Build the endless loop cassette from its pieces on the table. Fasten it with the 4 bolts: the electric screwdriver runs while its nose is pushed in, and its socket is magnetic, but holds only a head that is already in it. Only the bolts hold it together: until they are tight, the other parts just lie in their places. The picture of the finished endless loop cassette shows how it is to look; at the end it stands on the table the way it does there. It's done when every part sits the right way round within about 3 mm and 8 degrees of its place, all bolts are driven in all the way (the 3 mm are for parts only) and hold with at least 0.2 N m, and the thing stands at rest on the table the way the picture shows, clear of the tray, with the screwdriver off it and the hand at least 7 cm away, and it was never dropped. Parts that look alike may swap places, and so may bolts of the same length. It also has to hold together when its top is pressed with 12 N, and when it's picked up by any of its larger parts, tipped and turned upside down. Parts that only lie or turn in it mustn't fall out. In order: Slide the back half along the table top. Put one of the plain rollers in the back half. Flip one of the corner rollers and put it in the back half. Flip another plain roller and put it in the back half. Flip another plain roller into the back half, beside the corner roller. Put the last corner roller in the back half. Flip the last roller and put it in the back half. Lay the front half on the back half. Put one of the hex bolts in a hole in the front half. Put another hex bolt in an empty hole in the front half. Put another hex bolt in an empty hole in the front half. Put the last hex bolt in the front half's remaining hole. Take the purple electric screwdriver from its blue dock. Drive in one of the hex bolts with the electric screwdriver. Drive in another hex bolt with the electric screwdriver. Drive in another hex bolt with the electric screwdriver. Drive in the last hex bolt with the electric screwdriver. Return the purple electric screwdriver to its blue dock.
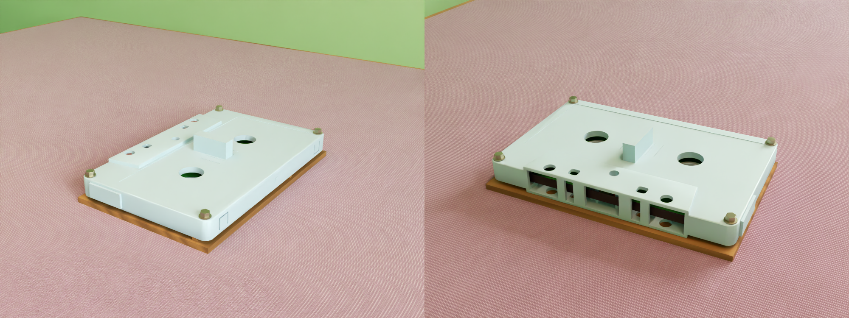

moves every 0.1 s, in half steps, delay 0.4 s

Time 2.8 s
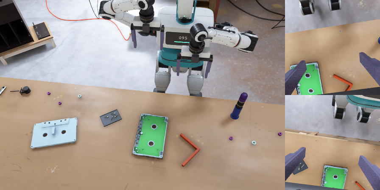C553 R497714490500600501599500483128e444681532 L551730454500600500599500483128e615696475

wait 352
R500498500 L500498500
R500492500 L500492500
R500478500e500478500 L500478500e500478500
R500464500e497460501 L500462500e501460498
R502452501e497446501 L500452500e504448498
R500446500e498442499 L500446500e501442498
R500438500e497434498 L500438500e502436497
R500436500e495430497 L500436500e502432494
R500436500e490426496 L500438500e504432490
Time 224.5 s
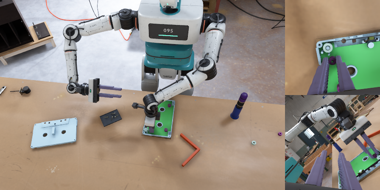C553 R458752446599500483489577436027e392706518 L498796414500600500518500598018e563706442

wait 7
L500502500500500500514
L500502500500500500506
hold
hold
L500500500
hold
L500490500
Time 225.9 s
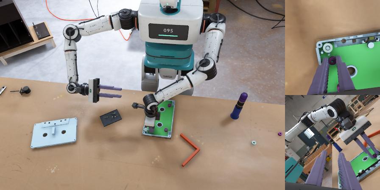C553 R458752446599500483489577436027e392706518 L498796415500600500518500598030e563706442

L501472498
L504450498
L509430496
L528432494500500500505
L560456488
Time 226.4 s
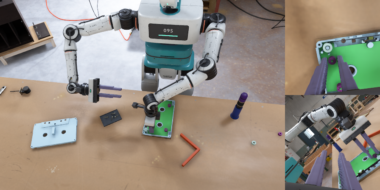C553 R458752446599500483490577436027e392706518 L498793414500600500518500598024e563704442

L585484486
L596498483
L596500483
L595500485e583490503
L597500486503500499505
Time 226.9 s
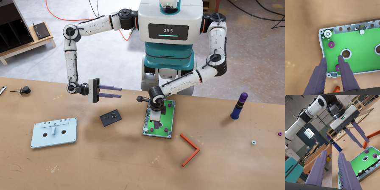C553 R458752446599500483490577436027e392706518 L510780412500600499518501598029e577696439

L600502485
L600502485
L599504487e574494521
L599504487500500500505
L600502485
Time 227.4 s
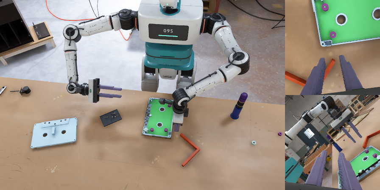C553 R458752446599500483490577436027e391706518 L536780408500600500518500598034e601695440

L599500483
L596504483e554498527
L597504486501500498504
L597504489
L599504490499500497503
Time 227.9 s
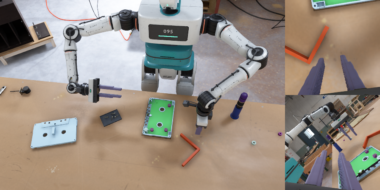C553 R458752446599500483489576436027e391707519 L563781403499600500518501598039e621695447

L597502489
L596502488
L598502484500500500500e531500529
Re499500497 L600500481500500500505
L596498483
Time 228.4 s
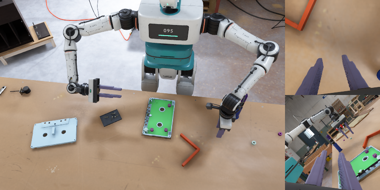C553 R458752446599500483490577436027e392706518 L590782400500600500518500598046e635696456

L593500484
L595506485
L589510483500500500503
L570530488
L546544491
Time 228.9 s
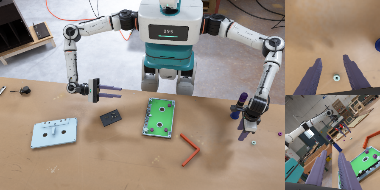C553 R458752446599500483489576436027e391706518 L616782395499600500518500598051e642696463

L522542495499500497500
L505530496
L498514499
hold
L500500500
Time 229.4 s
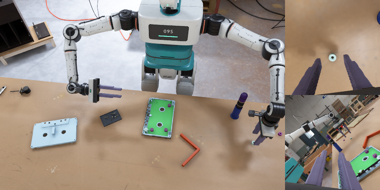C553 R458752446599500483489577437027e391706518 L632790392499600500518500598054e643701463

hold
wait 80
L502504501500500500481
L507518500
L510534499500500500479
L507538500
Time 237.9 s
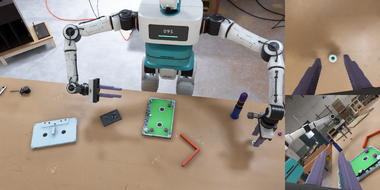C553 R458752446599500483489577436027e391706518 L632792392500600500518500598054e642701463

L506530499
L503516499
hold
hold
L498498499500500500467
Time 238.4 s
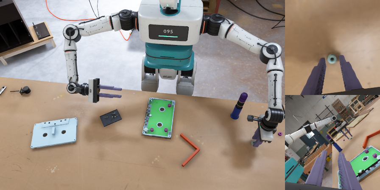C553 R458752446599500483489577436027e391706518 L634799392500600500518500598033e641705462

hold
L500500500
hold
hold
hold
hold
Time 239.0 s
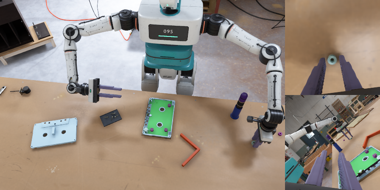C553 R458752446599500483489577436027e391706518 L634800392500600500518500598029e641705461

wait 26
L500496500
L500478500500504500500
L499456497500510500500
L499438497500520500500e509470508
L496430502500530500500
L484440511500534500500
L467458519502536501500
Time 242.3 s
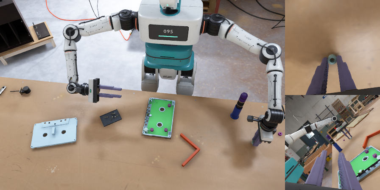C553 R458752446599500483489577436027e391706518 L634797392500600500520500598020e642703462

L447478528502536501500
L431492534500536500500
L425502540501538498500
L425502540502536501500e502492501
Re500504500 L423500539502536501500
